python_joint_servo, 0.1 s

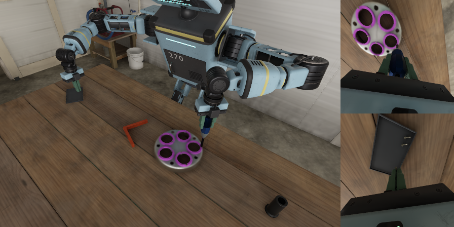R joints 114 72 -104 88 -87 72 106, 484 -496 57, 1 6 -100, -100 2 -1, 2. L joints 136 64 -108 122 -84 85 -78, 427 302 184, 1 0 -100, -71 70 0, 33. Torso joints 399. Base. Camera 962 459 713, -63 -39 -67, -56 83 4
right.servo_j([1.994, 1.256, -1.820, 1.529, -1.516, 1.250, 1.844])
right.gripper.move(0.002)
left.servo_j([2.369, 1.117, -1.881, 2.124, -1.471, 1.479, -1.370])
left.gripper.move(0.033)
torso.move(0.399)
base.move(0.000, 0.000, 0.000)

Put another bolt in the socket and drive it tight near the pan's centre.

right.servo_j([1.979, 1.245, -1.780, 1.605, -1.465, 1.245, 1.612])
right.gripper.move(0.000)
left.servo_j([2.364, 1.119, -1.884, 2.124, -1.475, 1.473, -1.371])
left.gripper.move(0.000)
